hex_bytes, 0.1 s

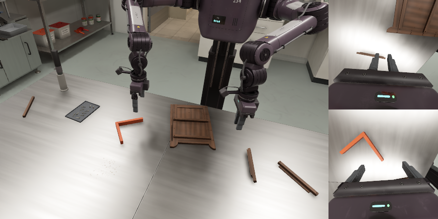R -90 621 873, 0 100 1, 17 -1 99, 110. L 310 569 677, 0 100 -1, 3 1 100, 24. Base. Camera 1490, 3 60 80, 100 -4 0

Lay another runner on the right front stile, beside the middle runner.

800801839800800800000800800837800800800C86800800800
